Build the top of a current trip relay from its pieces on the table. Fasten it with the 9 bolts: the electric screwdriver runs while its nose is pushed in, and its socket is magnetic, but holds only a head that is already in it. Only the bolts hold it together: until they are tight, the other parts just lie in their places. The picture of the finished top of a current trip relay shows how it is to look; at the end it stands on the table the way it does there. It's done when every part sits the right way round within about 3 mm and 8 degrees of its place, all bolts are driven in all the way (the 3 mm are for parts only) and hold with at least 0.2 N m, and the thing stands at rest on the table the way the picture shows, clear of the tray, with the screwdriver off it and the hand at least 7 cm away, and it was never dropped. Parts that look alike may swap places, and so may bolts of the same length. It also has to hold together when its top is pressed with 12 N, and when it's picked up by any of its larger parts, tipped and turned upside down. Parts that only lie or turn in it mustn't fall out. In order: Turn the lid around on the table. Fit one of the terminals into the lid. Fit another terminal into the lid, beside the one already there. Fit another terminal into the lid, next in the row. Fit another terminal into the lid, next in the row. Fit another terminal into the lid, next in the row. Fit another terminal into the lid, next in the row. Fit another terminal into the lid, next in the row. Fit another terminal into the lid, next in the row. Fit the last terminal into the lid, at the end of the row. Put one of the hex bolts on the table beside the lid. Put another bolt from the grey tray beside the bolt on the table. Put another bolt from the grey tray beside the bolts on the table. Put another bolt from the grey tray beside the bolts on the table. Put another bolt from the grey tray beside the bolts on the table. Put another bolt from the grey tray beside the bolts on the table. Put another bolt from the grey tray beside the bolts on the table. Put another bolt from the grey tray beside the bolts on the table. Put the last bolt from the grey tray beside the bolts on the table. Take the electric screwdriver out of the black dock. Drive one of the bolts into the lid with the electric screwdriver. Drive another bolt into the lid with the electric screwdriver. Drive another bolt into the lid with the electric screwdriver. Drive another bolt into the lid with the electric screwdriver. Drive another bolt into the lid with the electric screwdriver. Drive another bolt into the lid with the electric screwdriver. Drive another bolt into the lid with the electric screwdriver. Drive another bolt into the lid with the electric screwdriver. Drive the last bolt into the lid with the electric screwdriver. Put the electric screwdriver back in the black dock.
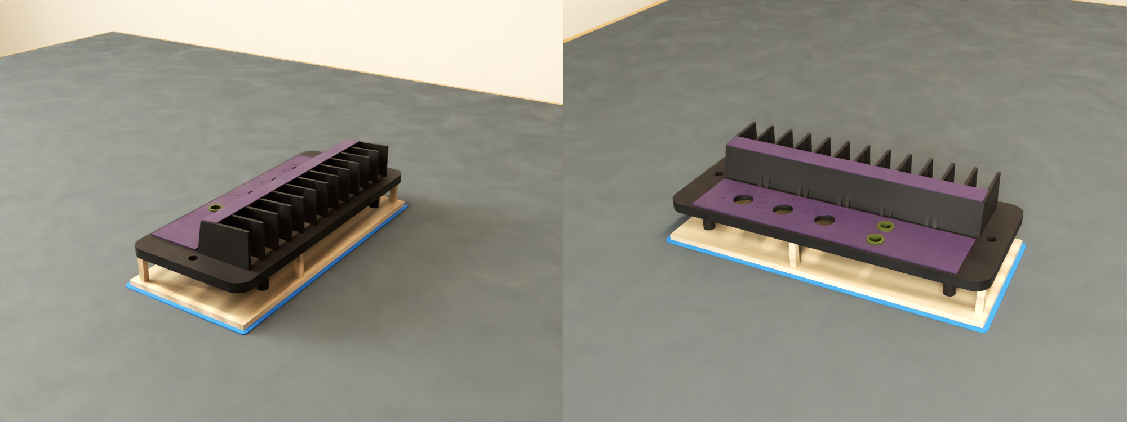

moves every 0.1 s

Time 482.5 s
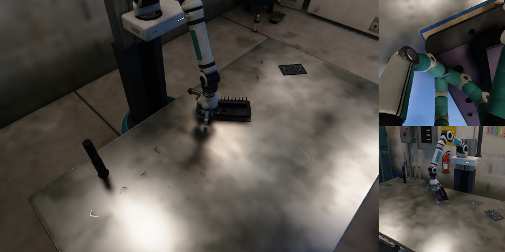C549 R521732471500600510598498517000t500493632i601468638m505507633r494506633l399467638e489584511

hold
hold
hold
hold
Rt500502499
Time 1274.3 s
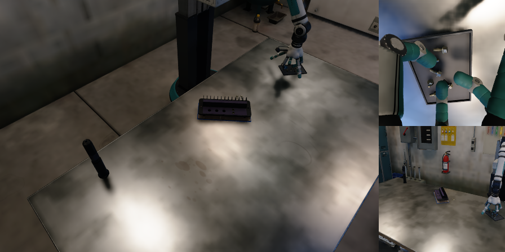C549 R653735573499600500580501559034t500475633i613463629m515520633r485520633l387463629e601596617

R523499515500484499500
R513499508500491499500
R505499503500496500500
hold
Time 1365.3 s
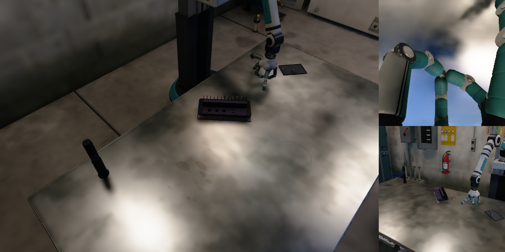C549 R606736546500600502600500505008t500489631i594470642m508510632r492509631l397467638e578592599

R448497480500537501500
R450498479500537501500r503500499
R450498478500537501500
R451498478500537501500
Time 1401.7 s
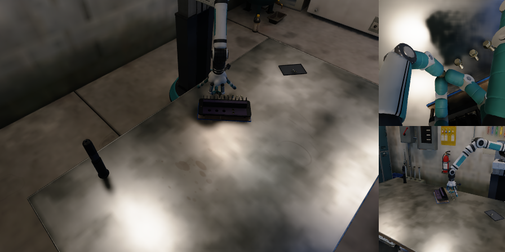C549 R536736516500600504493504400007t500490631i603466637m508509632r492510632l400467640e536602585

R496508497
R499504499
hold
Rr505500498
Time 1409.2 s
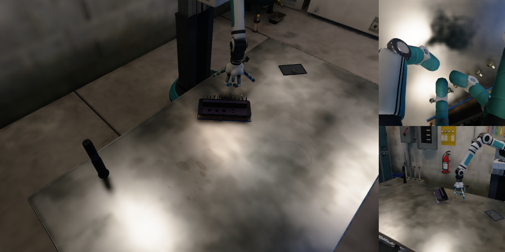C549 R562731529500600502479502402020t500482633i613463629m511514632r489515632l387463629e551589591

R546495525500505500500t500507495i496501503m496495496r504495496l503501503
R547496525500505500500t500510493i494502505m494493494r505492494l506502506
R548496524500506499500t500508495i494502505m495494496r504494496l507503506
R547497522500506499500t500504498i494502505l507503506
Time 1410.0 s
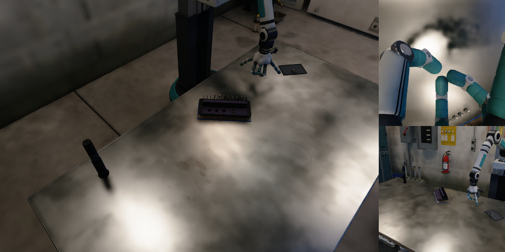C549 R602729550499600501463501407014t500485632i612464630m509512632r491512632l389464630e574584602

R546497522500506499500m500501500
R546498522499505500500
R546498523499505500500
R546498524500505499500
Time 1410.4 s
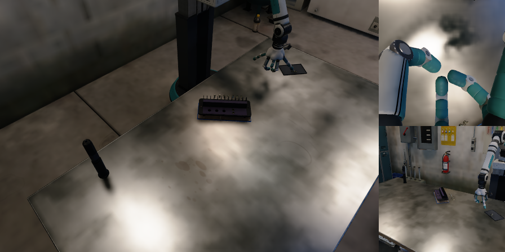C549 R622729559499600500456500410015t500484632i613464629m509513632r491513633l387464629e584584608

R545496523500506499500
R544496523500506500500
R542496522500505500500
R539497521500504499500
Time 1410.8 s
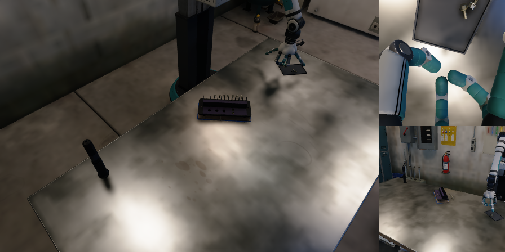C549 R641727569499600500449500414015t500484632i613464629m509513632r491513633l387464629e594586615

R533496517500504499500
R523496512500503499500
R513497508
hold
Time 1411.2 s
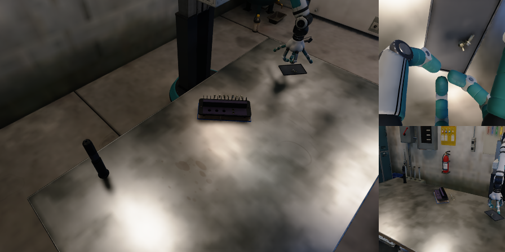C549 R652726575500600500445500417015t500484632i613464629m509513632r491513633l387464629e598588619

R500499501500500500500
hold
hold
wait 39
R499499500500499500500
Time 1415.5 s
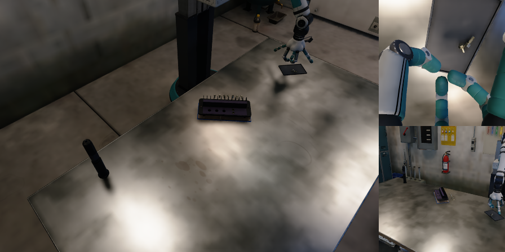C549 R652726576500600500445500417015t500484632i613464629m509513632r491513633l387464629e599588619

R500499499500495499500
R501500499501488499500t500498500m501502500r499502500
R502501498501479499500
R503501497502471498500
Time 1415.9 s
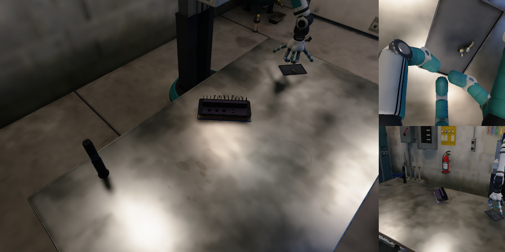C549 R653727575500600501460501408018t500483632i613464629m510514632r490514633l387464629e599589619

R504501496502464497500
R504501495502461497500t500498500m501502500r499502500
R505502495501460496500
R505503495501459495500
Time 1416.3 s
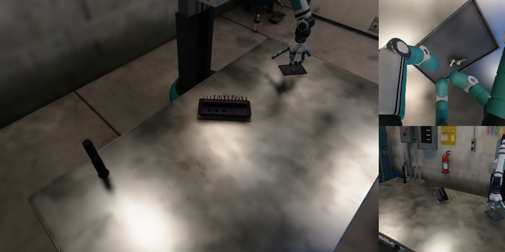C549 R655727574503600504507504400021t500481633i613463629m511515632r489515633l387464629e599592617

R504502494500459495500
R503502494500459495500t500498500m502501500r498501500
R504502495500459494500m502502500r498502500
R505501496499459493500
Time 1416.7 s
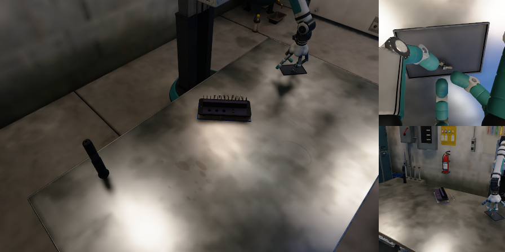C549 R657729571506599508563502422024t500480633i613463629m512516632r488516633l387464629e599596615

R504501496499459493500
R503502496499459493500t500498500m501501500r499502500
R504502495498460492500t500496500m502503500r498503500
R505502494497460491500t500497500
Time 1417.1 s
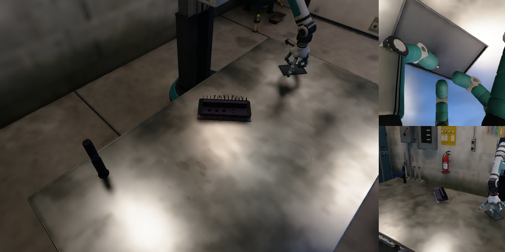C549 R660730569511599513597492479030t500477633i613463629m513518632r486519633l387464629e598599613

R505502495496460491500m501502500
R504502496496460491500
R504502496496461491500
R503503496496465491500
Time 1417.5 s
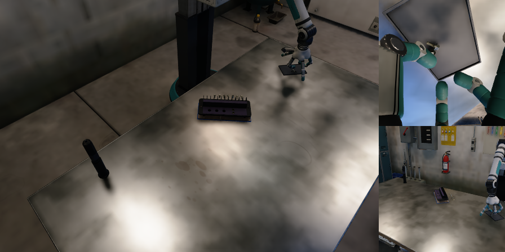C549 R662731568515598515593480530034t500475633i613463629m515520632r485520633l387464629e598602611

R502504497496472492500
R501506498497480494500
R500509499498490497500
R499510499499496499500
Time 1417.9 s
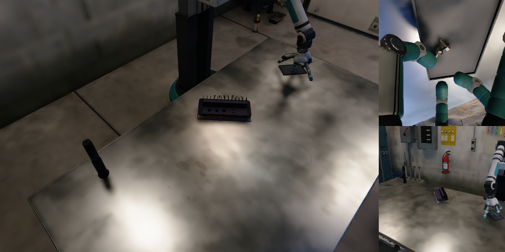C549 R664734567519597517574474563034t500475633i613463629m515520632r485521633l387464629e598606609

R499509501
R499507502
R499504503
R499501504
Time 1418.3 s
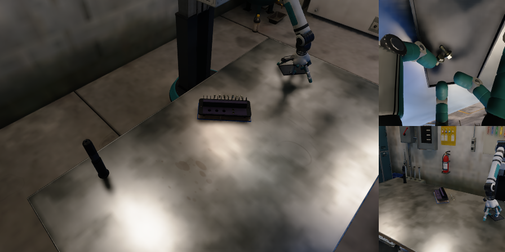C549 R664738567519597517573474564034t500475633i613463629m515520632r485521633l387464629e598608609

R500500506
R500500507
R499499506
R499499505
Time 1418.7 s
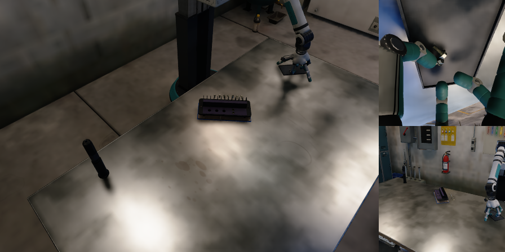C549 R664738569519597517573475564034t500475633i613463629m515520632r485521633l387464629e599607610

R501499505
R501500505
R502499505
R502499505
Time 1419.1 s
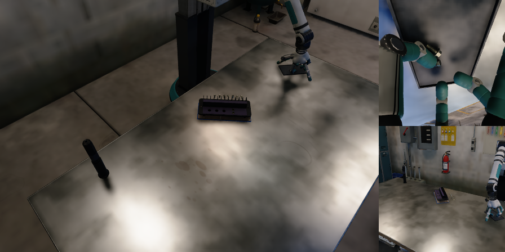C549 R665738571519597517573474564034t500475633i613463629m515520632r485521633l387464629e600606611

R502499505
R501498505
R502498505
R502498504
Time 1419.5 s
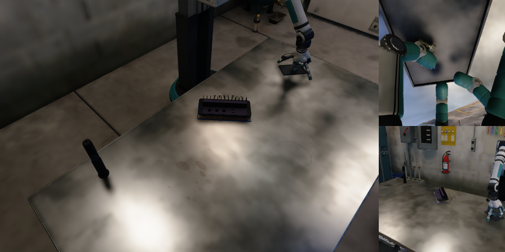C549 R666738574519597517573474564034t500475633i613463629m515520632r485521633l387464629e600606612

R502498502
R501496501
R500494500
R499491500
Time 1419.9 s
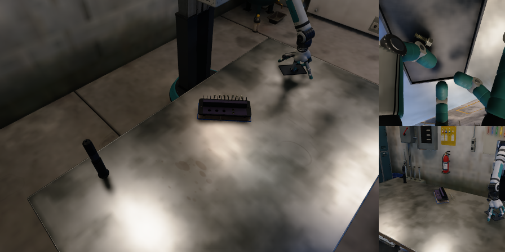C549 R667737574519597517573474564034t500475633i613463629m515520632r485521633l387464629e601605613

R498489500
R498488501
R498491501
R499493500
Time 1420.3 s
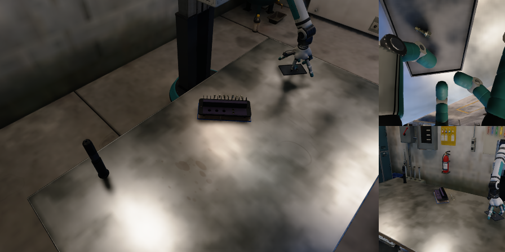C549 R667733574519597517573474564034t500475633i613463629m515520632r485521633l387464629e600602613

hold
hold
R499499500
hold
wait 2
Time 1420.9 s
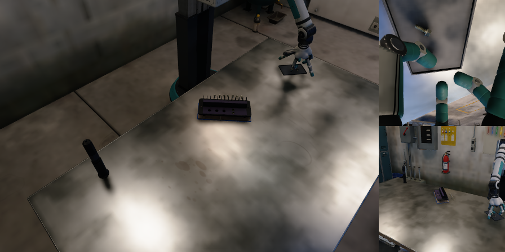C549 R667732574519597517573474564034t500475633i613463629m515520632r485521633l387464629e600601613

R498499500501504501500
R498499499501509502500
R498500499502517504500
R498500499503525507500
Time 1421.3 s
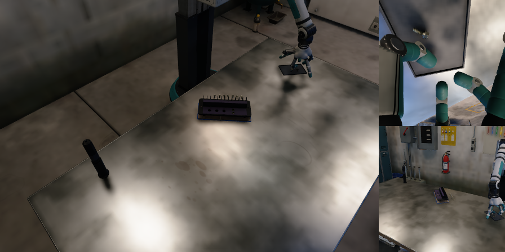C549 R666733574518597516581476553034t500475633i613463629m515520632r485521633l387464629e600601613

R498500499504533509500
R498499498503537509500
R497500499503539509500
R497501500502540509500
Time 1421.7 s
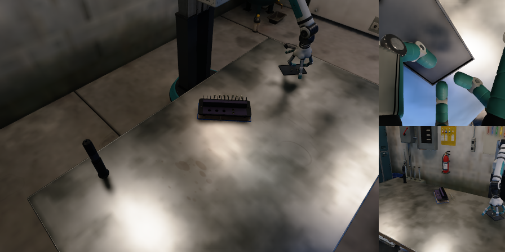C549 R666733573512598513599487504034t500475633i613463629m515520632r485521633l387464629e601602614

R496501500502541508500
R497501499501541508500
R497500498500541507500
R497501498499541507500
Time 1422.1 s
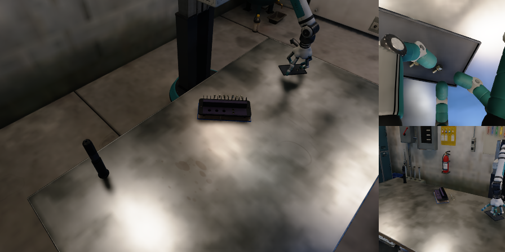C549 R665734573507599508584499446034t500475633i613463629m514520632r485521633l387464629e602602616

R496500498499541506500
R496501498498541505500
R496500498498538504500
R497499498498535504500
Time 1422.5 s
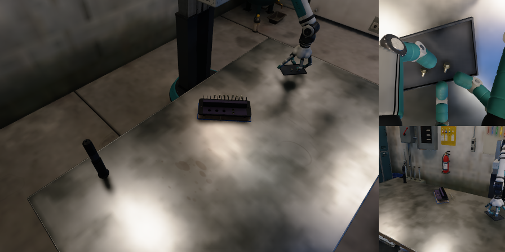C549 R664735572502600503540502409034t500475633i613463629m514520632r485521633l387464629e603602617

R497499499498527503500
R498499499498518502500
R498499500499510500500
R499499500
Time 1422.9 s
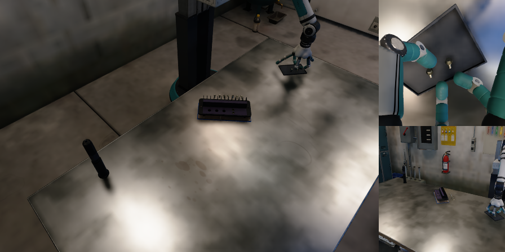C549 R663735571499600500513500401034t500475633i613463629m514520632r485521633l387464629e604603617

R499499500500501500500
hold
hold
hold
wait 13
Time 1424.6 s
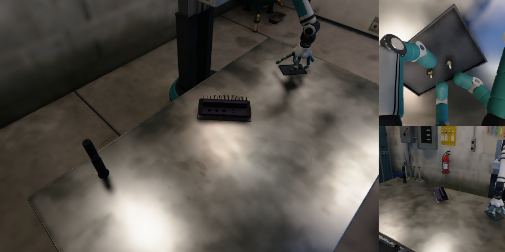C549 R663735571500600500511500401034t500475633i613463629m514520632r485521633l387464629e604603617

R500500500500503500500t500504500m498497500r502497500
R501502499500509500500t500501499m500499499r501499499
R503505499500517500500t500503498i498501502m498498498r502497498l502500502
R504508499500524500500t500504498i494502505m498497498r502497498l505501504
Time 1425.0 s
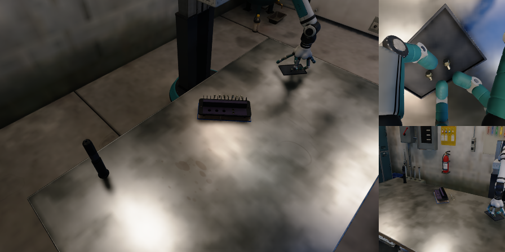C549 R664736571499600500502500400030t500477632i613463629m514519632r486519632l387464629e604605617

R504510500500525500500l506502505
R503510500499517499500i494502505l506502505
R500509500499509499500i494502505r501499500l506502505
R499506500t500501500i494502505m499499500r501499500l506502505
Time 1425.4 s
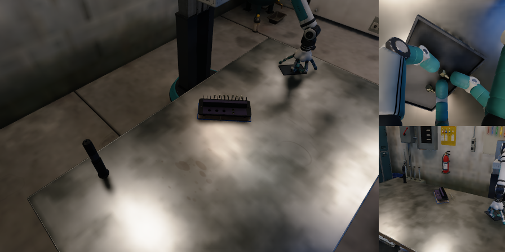C549 R666740571500600500473500404023t500481631i607466635m512516630r488516631l393465634e606609617

R498503500i494502504l506502504
R498501500t500501500i494502504r501499500l506502504
Rt500501500i494502504m499499500r501499500
Rt500501500i494502504r501499500l506502504
Rt500501500m499499500r501499500
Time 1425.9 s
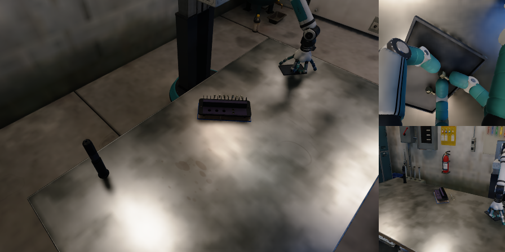C549 R666741571500600500471500404019t500483631i604467637m510515630r490515631l396466636e606610617

Rt500501500r501499500
Rt500501500i494502504m499499500r501499500l506502504
Rt500501500
Rt500501500m499499500r501499500
Rt500501500i494502504
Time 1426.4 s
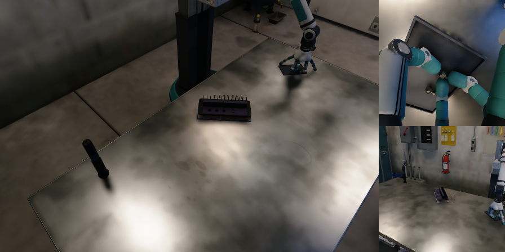C549 R666741571500600500471500404017t500484630i603467637m510514630r490514631l396466636e606610617

Rt500501500m500499500r501499500l506502504
Rt500501500m500499500
Rt500501500r500499500
Rt500501500m499499500r500499500
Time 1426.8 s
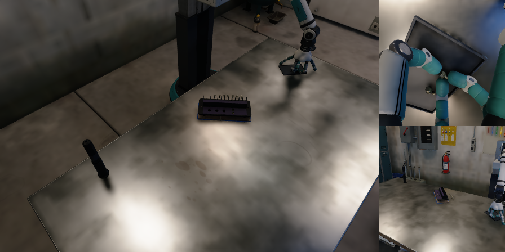C549 R666741571500600500471500404015t500485630i603467637m510513630r491513631l396466636e606610617

Rt500501500m499499500
Rm499499500r501499500
Rt500501500m499499500
hold
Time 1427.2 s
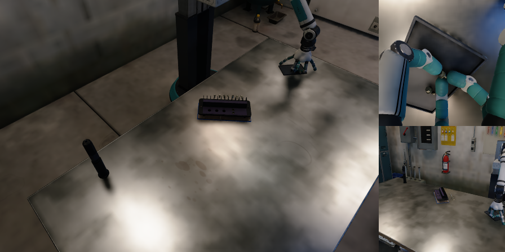C549 R666741571500600500471500404013t500486630i603467637m509512631r491512631l396466636e606610617

Rr501499500
Rt500501500m499499500
hold
hold
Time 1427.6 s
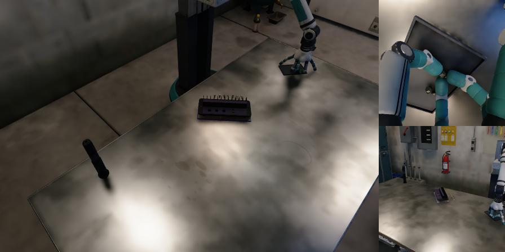C549 R666741571500600500471500404011t500487630i603467637m509511631r491511631l396466636e606610617

Rt500501500r501499499
Rm499499499
hold
hold
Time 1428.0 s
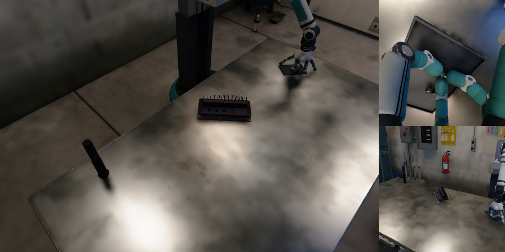C549 R666741571500600500471500404010t500488630i603467637m509511631r491511631l396466636e606610617

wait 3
R498501499
hold
R498501500i494502504
R498500501
hold
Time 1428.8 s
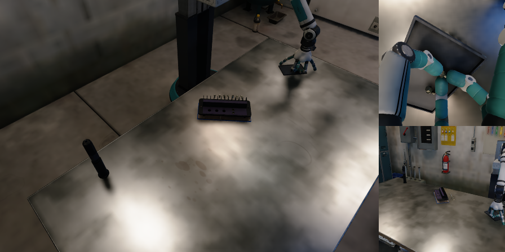C549 R666741571500600500471500404010t500488630i603466637m509511631r491511631l397467637e606610617

Ri494502504
R499500500i494502504
hold
R499499501
R498497501
